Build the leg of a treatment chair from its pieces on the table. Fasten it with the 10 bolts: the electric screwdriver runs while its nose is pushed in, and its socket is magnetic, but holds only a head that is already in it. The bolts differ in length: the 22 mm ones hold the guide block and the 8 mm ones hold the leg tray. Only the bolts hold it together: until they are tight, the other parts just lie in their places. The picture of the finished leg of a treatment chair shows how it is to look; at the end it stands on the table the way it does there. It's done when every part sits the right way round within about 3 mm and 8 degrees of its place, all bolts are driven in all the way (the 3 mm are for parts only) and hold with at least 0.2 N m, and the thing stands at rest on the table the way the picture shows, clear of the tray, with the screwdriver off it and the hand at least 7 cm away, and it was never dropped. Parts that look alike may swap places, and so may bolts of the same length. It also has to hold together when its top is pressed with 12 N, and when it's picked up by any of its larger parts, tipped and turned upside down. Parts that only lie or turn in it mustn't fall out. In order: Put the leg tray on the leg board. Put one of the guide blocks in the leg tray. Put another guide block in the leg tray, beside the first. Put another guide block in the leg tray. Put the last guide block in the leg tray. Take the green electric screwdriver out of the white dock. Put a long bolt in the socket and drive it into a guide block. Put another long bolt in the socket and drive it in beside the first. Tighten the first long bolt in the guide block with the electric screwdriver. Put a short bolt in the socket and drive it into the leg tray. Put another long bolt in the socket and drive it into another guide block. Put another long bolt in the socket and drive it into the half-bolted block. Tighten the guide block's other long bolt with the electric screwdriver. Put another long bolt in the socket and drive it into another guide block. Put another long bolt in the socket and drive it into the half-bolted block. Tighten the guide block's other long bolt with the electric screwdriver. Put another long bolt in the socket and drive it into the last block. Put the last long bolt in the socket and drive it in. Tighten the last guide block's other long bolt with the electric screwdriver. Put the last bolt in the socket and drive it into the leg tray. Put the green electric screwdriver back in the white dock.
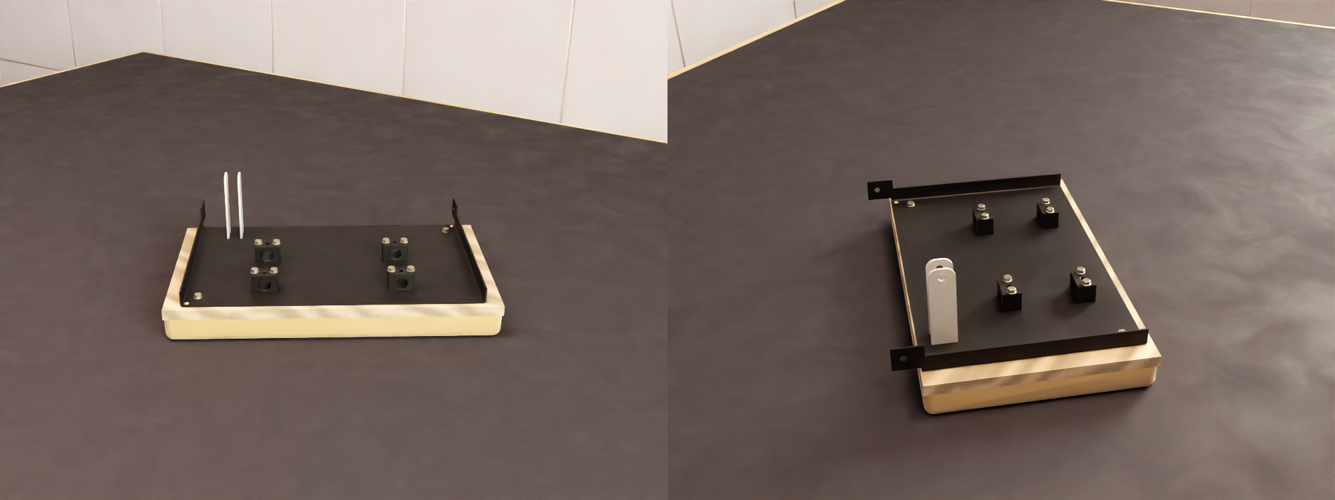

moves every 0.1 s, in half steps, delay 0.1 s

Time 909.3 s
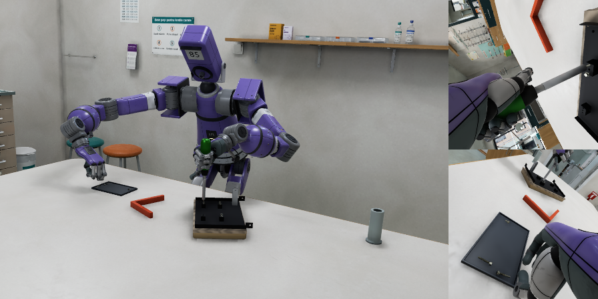C513 R382633659500600500584500446003t517533606i518560608m506543574r490540566e372576740 L489599593503533406600490500000t566405579i521469572m505472560r490475554e564597685

hold
hold
hold
hold
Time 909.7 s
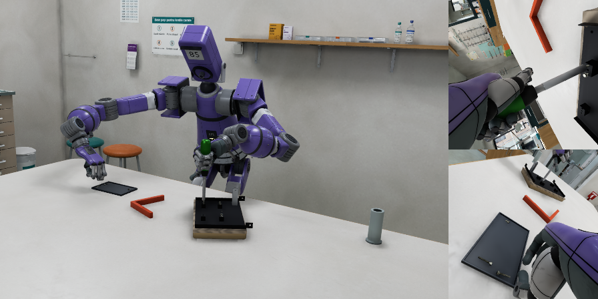C513 R382633659500600500584500446003t517533606i518560608m506543574r490540566e372576740 L489600593503533406600490500000t566405579i521469572m505472560r490475554e564597685

hold
hold
hold
hold
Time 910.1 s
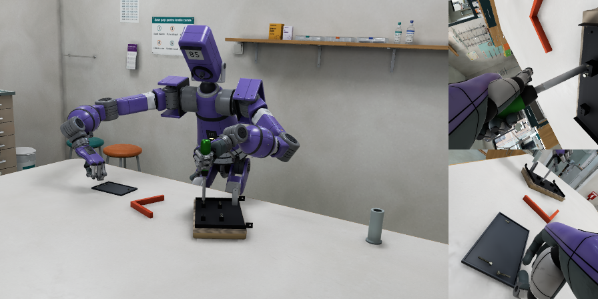C513 R382633659500600500584500446003t517533606i518560608m506543574r490540566e372576740 L489600593503533406600490500000t566405579i521469572m505472560r490475554e564597685

hold
hold
hold
hold
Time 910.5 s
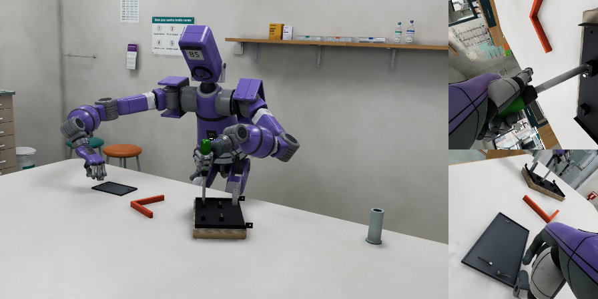C513 R382633659500600500584500446003t517533606i518560608m506543574r490540566e372576740 L489600593503533406600490500000t566405579i521469572m505472560r490475554e564597685

hold
hold
hold
hold
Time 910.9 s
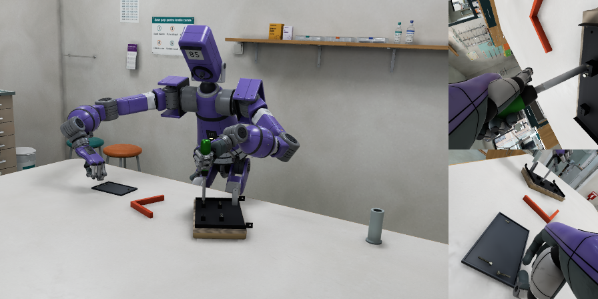C513 R382633659500600500584500446003t517533606i518560608m506543574r490540566e372576740 L489600593503533406600490500000t566405579i521469572m505472560r490475554e564597685

hold
hold
hold
hold
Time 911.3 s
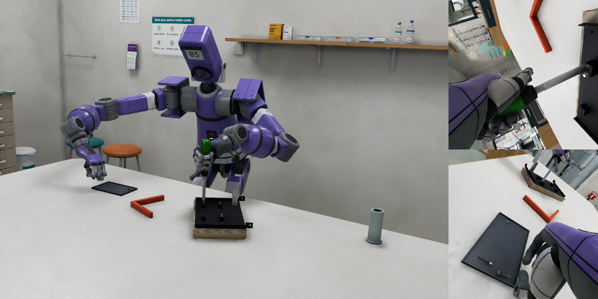C513 R382633659500600500584500446003t517533606i518560608m506543574r490540566e372576740 L489600593503533406600490500000t566405579i521469572m505472560r490475554e564597685

hold
hold
hold
hold
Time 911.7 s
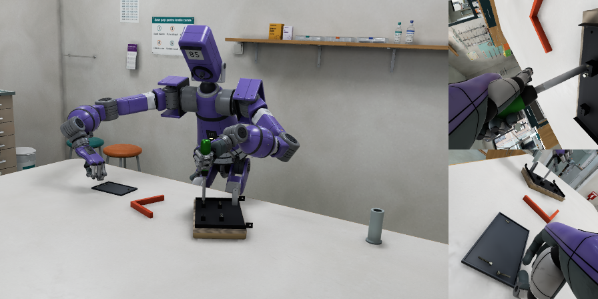C513 R382633659500600500584500446003t517533606i518560608m506543574r490540566e372576740 L489600593503533406600490500000t566405579i521469572m505472560r490475554e564597685

hold
hold
hold
hold
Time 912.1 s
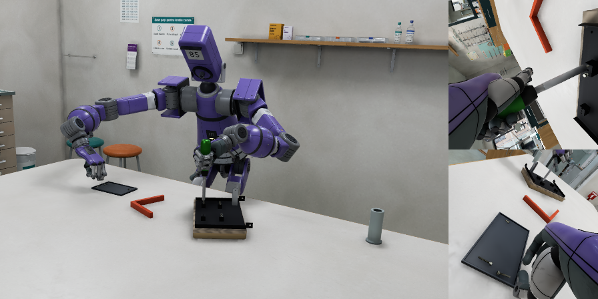C513 R382633659500600500584500446003t517533606i518560608m506543574r490540566e372576740 L489600593503533406600490500000t566405579i521469572m505472560r490475554e564597685

hold
hold
hold
hold
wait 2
